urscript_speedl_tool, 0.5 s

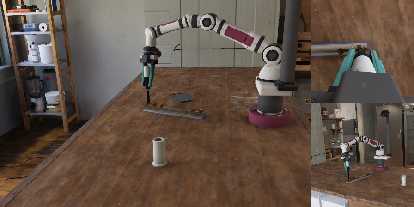R -56 378 1479, -15 97 -21, -81 0 58, 30. Camera 516, -1 31 95, 100 4 0

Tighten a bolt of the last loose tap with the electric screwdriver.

speedl(in_tool([-0.001, 0.000, 0.005, 0.00, 0.00, 0.00]), a=5)
rq_move(255)
